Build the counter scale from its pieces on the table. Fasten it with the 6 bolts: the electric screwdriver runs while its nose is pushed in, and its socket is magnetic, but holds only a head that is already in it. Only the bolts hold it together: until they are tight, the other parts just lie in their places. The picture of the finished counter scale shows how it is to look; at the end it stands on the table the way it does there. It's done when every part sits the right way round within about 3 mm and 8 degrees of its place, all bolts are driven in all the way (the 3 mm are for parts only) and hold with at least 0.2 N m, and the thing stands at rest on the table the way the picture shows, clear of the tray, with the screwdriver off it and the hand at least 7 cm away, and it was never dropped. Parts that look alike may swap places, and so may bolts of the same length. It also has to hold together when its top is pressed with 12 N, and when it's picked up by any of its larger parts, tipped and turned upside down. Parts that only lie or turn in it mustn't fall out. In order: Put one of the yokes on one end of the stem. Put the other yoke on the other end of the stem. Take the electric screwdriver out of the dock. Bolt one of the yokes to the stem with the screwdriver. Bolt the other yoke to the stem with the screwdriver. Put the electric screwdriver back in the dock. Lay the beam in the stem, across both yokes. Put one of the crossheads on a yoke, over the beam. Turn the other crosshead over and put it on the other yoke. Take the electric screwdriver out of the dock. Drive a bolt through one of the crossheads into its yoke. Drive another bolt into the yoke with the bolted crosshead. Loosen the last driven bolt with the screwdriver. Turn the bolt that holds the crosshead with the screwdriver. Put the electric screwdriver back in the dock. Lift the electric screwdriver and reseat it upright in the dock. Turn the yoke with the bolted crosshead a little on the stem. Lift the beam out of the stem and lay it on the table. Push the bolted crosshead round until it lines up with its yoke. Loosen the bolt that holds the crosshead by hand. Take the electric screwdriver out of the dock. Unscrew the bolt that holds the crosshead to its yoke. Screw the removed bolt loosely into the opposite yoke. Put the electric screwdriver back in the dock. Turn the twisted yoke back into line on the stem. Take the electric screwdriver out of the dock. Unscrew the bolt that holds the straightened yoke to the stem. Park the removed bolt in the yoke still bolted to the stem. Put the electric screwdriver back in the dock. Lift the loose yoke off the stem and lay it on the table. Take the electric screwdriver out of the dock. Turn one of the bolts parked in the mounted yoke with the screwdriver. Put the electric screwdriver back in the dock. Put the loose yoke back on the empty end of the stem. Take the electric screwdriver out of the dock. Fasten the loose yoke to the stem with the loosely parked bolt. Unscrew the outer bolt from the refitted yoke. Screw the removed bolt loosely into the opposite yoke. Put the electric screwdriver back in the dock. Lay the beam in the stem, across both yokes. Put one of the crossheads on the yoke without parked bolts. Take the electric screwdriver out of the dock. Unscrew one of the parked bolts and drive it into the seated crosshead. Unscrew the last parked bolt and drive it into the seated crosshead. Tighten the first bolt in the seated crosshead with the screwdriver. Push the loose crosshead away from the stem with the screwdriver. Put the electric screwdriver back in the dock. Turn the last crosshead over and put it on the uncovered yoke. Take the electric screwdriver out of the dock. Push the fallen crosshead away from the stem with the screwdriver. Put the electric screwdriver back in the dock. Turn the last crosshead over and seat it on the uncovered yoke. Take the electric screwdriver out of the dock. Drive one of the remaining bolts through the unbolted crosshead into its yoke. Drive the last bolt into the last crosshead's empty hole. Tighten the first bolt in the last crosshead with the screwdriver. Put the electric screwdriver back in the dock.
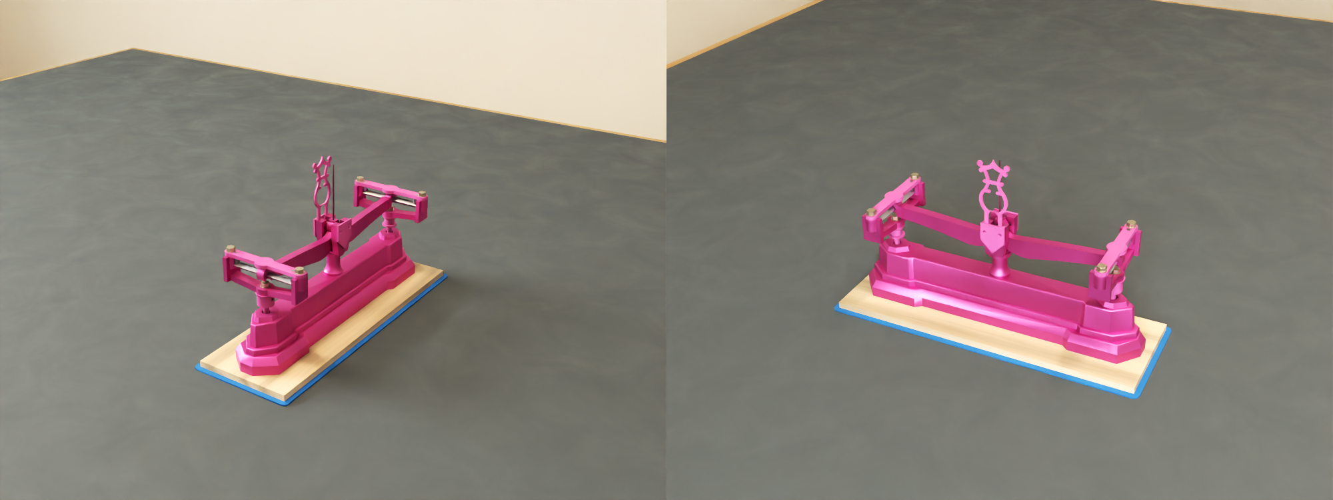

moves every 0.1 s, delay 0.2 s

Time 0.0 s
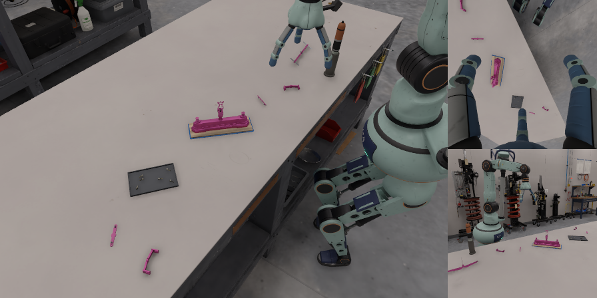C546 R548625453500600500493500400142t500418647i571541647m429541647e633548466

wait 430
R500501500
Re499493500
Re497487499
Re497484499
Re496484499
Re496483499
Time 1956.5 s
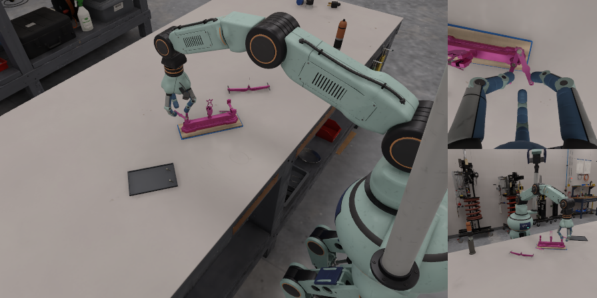C546 R458692476499600500400499503032t500476647i521512646m480512646e527603429

R502499503500500500500
hold
hold
Ri487490494
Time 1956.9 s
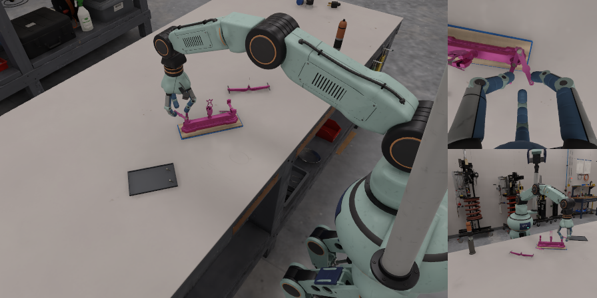C546 R458692476500600500400500504032t500476647i522512647m480512646e527603429

hold
hold
hold
R503500502i486490494
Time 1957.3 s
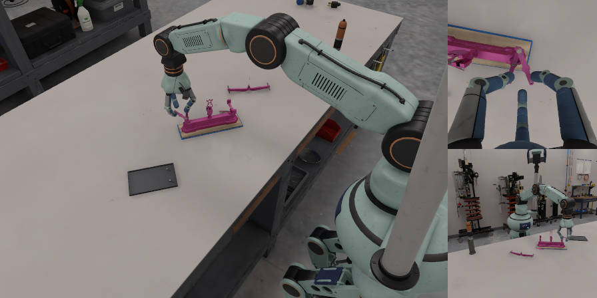C546 R458692476500600500400500504032t500476647i522512647m480512646e527603429

hold
hold
Ri487490493
hold
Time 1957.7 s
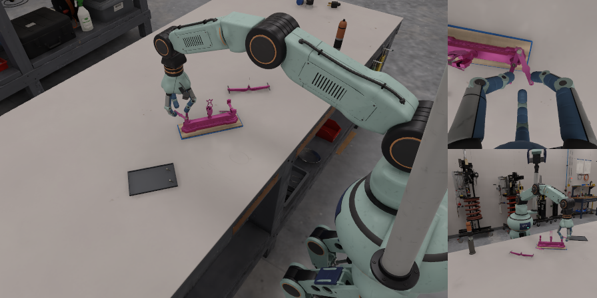C546 R458692476500600500400500504032t500476647i521512647m480512646e527603429

hold
hold
hold
hold
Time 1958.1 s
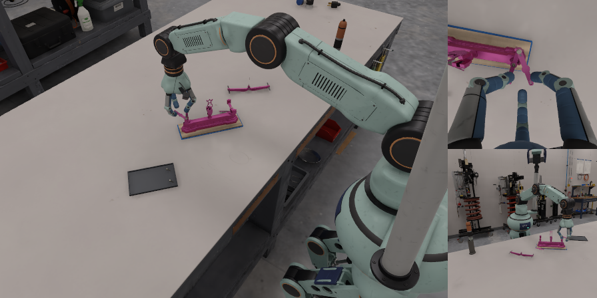C546 R458692476500600500400500504032t500476647i521512647m480512646e527603429

hold
hold
hold
hold
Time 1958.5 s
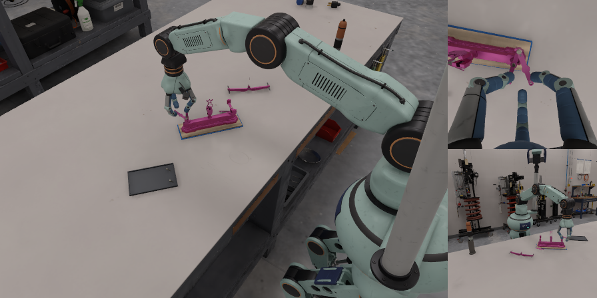C546 R458692476500600500400500504032t500476647i521512647m480512646e527603429

hold
hold
hold
hold
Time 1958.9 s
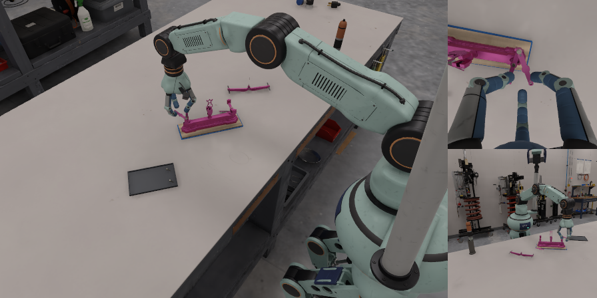C546 R458692476500600500400500504032t500476647i521512647m480512646e527603429

hold
hold
hold
hold
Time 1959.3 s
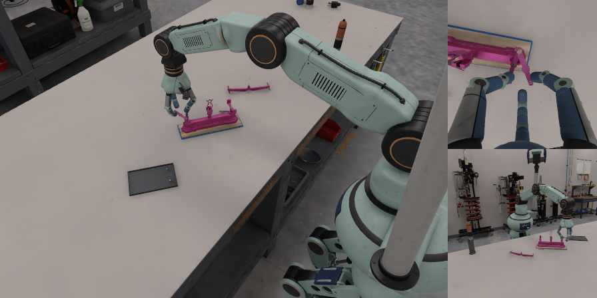C546 R458692476500600500400500504032t500476647i521512647m480512646e527603429

hold
hold
hold
Ri488491493
